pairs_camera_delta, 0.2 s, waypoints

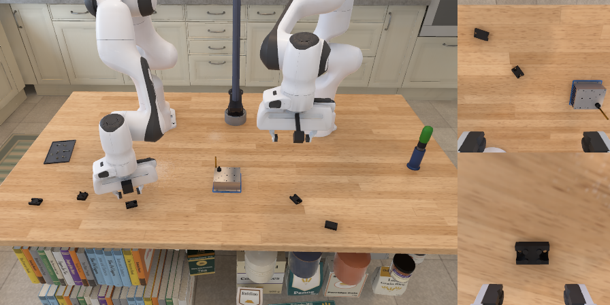R -331 134 1195, 0 79 61, 94 -21 26, 50. L 178 -42 1013, 0 79 61, -100 -1 2, 80. Camera 894, 0 -79 -61

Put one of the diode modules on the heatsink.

R: position x=+0 y=+5 z=+4 rotation rx=-0.2 ry=+0.1 rz=+0.1 | L: position x=+0 y=+0 z=+0
